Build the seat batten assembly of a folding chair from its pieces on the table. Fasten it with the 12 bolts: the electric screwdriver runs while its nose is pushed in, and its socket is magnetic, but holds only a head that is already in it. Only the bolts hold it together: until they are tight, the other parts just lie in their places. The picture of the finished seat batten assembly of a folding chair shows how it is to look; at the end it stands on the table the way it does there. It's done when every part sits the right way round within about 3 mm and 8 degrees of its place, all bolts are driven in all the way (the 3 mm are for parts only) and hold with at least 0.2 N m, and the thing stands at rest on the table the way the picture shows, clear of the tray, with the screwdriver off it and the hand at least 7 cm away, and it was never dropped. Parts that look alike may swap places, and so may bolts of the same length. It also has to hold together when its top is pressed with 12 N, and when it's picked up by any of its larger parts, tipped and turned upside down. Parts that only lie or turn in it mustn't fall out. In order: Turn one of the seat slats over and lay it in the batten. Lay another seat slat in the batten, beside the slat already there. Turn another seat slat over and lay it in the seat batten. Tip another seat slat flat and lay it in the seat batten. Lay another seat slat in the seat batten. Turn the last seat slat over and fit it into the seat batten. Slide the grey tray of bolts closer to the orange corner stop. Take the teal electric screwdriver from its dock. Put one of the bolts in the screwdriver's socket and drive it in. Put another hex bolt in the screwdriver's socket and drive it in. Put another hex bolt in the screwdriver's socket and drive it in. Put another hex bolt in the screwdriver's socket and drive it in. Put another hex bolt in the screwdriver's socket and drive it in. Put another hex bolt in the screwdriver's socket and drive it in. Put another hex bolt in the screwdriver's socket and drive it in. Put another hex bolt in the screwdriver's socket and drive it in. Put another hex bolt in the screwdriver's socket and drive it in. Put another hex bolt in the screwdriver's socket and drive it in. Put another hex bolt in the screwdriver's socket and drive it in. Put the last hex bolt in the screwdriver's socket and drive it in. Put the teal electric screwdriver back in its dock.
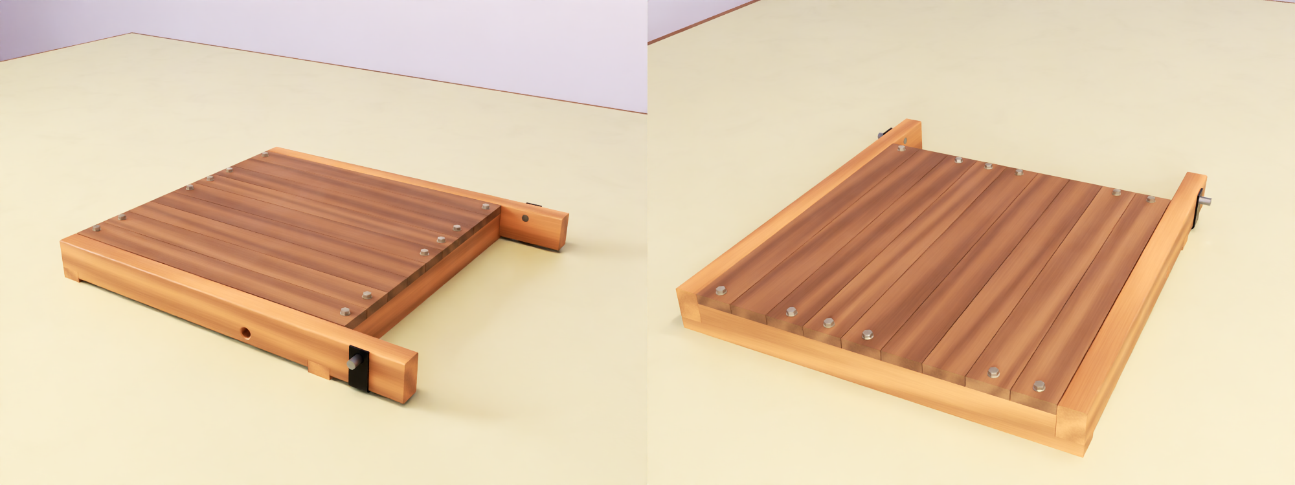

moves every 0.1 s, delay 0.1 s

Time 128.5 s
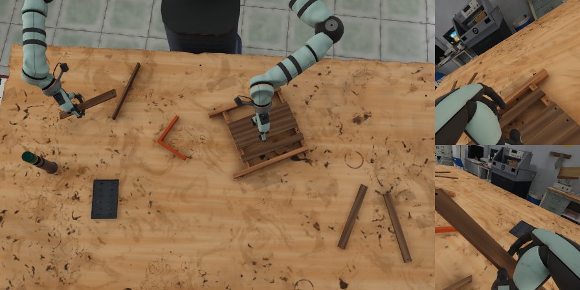C576 R386825368552584517519508402013t514522590i515557591m505538553e355780455 L536836351478597498459493591024t513486590i514436591m505463562e594778421

R543471497506507487500 L481462503502500518500
R543471498506507487500e504493490 L480462503501500518500
R543471498506507487500 L480463503501500518500
R543472498506507487500 L481463503502500519500
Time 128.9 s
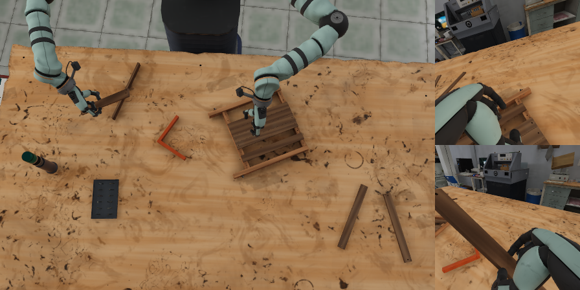C576 R406812366569570518511515402013t514522590i515557591m505538553e356776452 L526819352453588500463480591024t513486590i514436591m505463562e596774422

R543471498507507487500 L481463504502500519500
R542470498506507487500 L481465504501500518500
R542471498506507487500 L480466503501500518500
R541472498506507487500 L479465503502500519500
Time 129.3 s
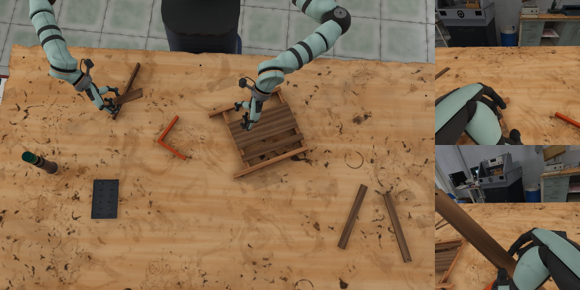C576 R426799365583553516504523403012t514522590i515557591m505538553e359774447 L517803353430571502470468590024t513486590i514436591m505463562e596772423

R541472497506507487500 L479464503502499519500
R542472497506507487500 L479464503501499518500
R543471498506507487500e513489481 L480464504501500518500e496497497
R543471498507507487500 L480464505501500519500
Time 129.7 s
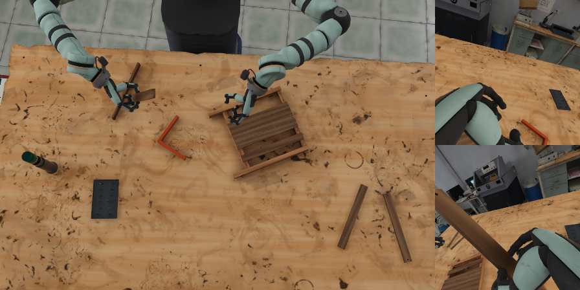C576 R445786363593534511499533405012t514522590i515557591m505538553e363771440 L507787354413549503479458588024t513486590i514436591m505463562e595770422

R544471499506507487500 L479465505501500519500
R544472500506508488500 L479466504501500518500
R543472499506508488500 L479465504501500518500
R541473497506507488500 L480466504501500517500
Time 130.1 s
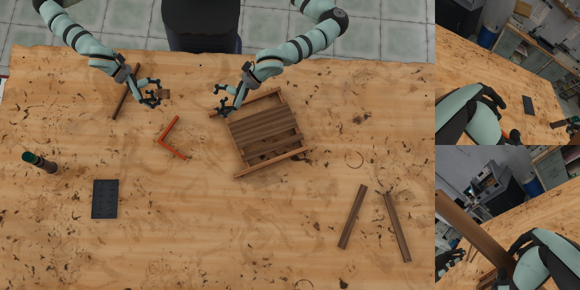C576 R465773362599515503496543410012t514522590i515557591m505538553e371764431 L497771355403523503492452588024t513486590i514436591m505463562e592770419

R536477498505506489500 L482471503501500515500
R528481499504505492500 L485476503501500512500
R518486500503504495500 L490484503501500508500
R511491501501503496500 L495490502500499505500
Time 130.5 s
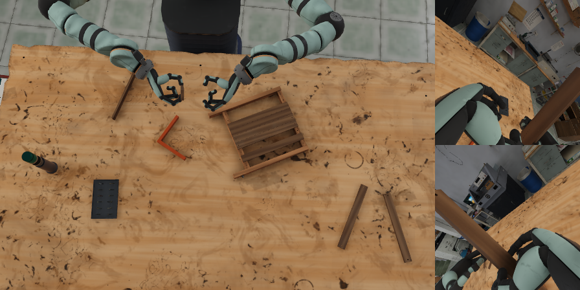C576 R480764360600501496496550413012t514522590i515557591m505538553e378758426 L490759356400503504502450587024t513486590i514436591m505463562e589771417

R505495501500501498500 L497495501
hold
hold
hold
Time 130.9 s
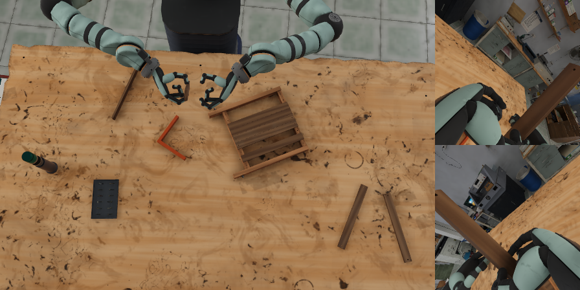C576 R482763360600498495496551414012t514523590i515557591m505538553e379757425 L489758356400500503503450587024t513486590i514436591m505463562e589771417

hold
R500499502
hold
hold
hold
hold
hold
L500498502
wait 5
L497499501500500501500
Ri502490495 L492498502499500502500
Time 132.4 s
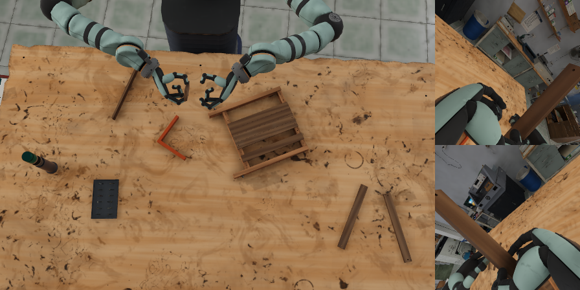C576 R482763360600499495496550414012t514523590i515557591m505538553e379757425 L488758356400499503503450586024t513486590i514436591m505463562e589771416

L486498502499499503500
L481499502499498504500
L481499502499498503500
L485498502
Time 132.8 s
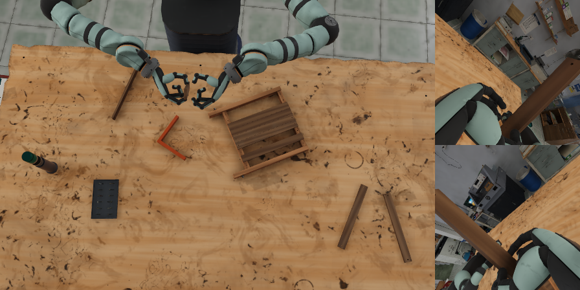C576 R482763360600498495496551414012t514523590i515557591m505538553e379757425 L480758356400495501503451587024t513486590i514436591m505463562e585772414

L489498502
L494498502
Ri501490495 L497499502500500501500
Rt502510496
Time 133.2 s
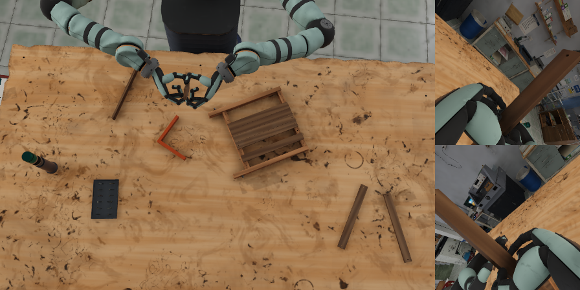C576 R482763360600498495496550414012t514522590i515557591m505538553e379757425 L478758357400494501504451587024t513486590i514436591m505463562e582772412

hold
Li500501500
Lt500496500i500505500
hold
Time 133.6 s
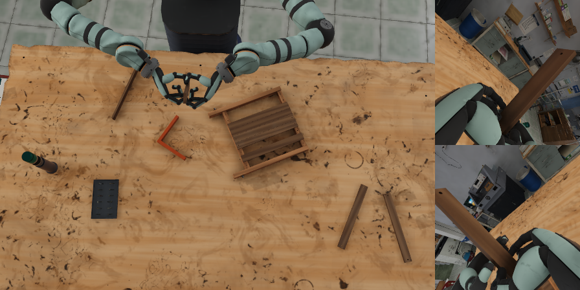C576 R482763360600498495496550414012t515522590i514556591m505538553e379757425 L478758357400494501504451587022t513486590i514437591m505463562e582772412

Rt500511496
Lt500498500
Lt501498500
Lt501498500
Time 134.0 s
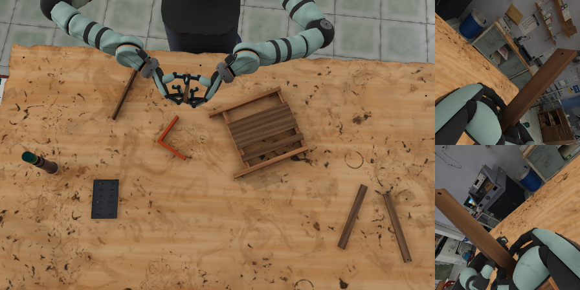C576 R482763360600498495496550414012t515522591i514556591m505538553e379757425 L478758356400494501504451587016t514481590i514441591m505463562e582772412

Lt500499500i500503500
Lt500496499i501506499m500500498
Lt500493498i501509497m500500497
Lt501490497i502510496
Lm500500497
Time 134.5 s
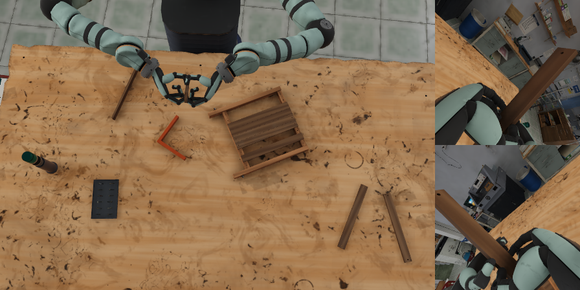C576 R482763360600498495496550414012t515522591i514556591m505538553e379757425 L478758356400494501504451587013t514479590i515445591m505463560e582772412

Lt501489496i502510496
Li502511496m500500497
Rt500509496i501491496 Lt501489496
Rt500504499i501496499 L500498501m500500497
Rt500499500i500500501
Ri500501500 Lm500500498
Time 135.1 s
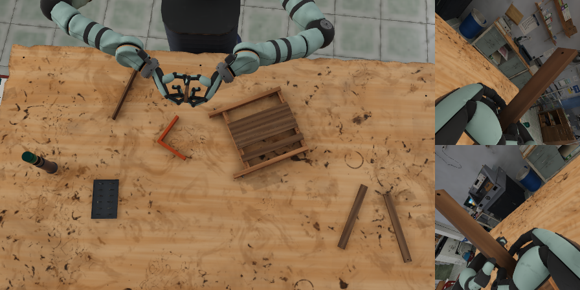C576 R482763360600498495496550414012t515522591i514557591m505538553e379757425 L478758356400494501504451587011t514478590i515444591m505463555e582772412

Rt500498500i500501500 Lm500499498
Rt500497500i500502499
Rt499496500i499503499
Rt499493501i499508500m500499504
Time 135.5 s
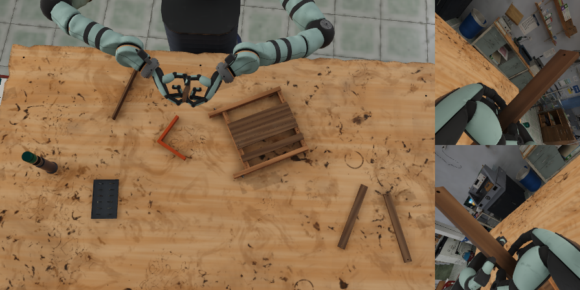C576 R482763360600498495496550414017t515519591i514559591m505538553e379757425 L478758356400494501504451587012t514478590i515444591m505462553e582772412

Rt499494500m500498506
Ri499504501m500499506
Rm500500505
Ri500499500m500500504
